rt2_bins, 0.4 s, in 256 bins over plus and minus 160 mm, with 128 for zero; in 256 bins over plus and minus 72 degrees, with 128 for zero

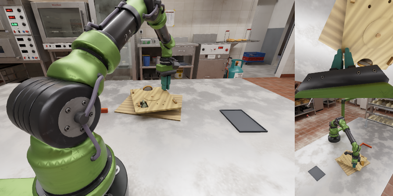R 502 -237 57, 0 0 -100, -47 88 0, 11. Camera -174 -122 314, 90 -2 -43, -3 -100 -1

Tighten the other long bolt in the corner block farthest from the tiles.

0 129 126 129 128 128 188 225
